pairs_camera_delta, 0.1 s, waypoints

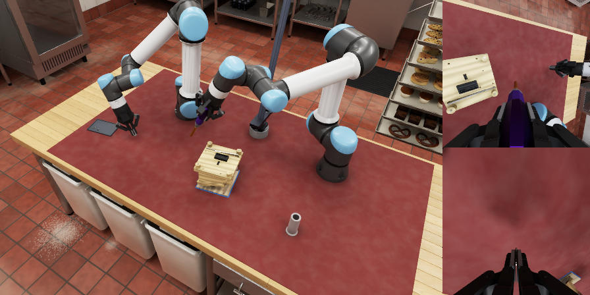R -438 -81 1596, 30 80 52, 89 -44 16, 2. L -70 -134 1286, -39 48 79, -76 -65 2, 30. Camera 1143, 2 -72 -70

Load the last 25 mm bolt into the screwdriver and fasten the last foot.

R: position x=+23 y=+12 z=-12 rotation rx=-4.9 ry=-3.8 rz=-6.7 grip=-2 | L: position x=-15 y=+5 z=+4 rotation rx=+2.4 ry=-2.6 rz=+2.6 grip=-10
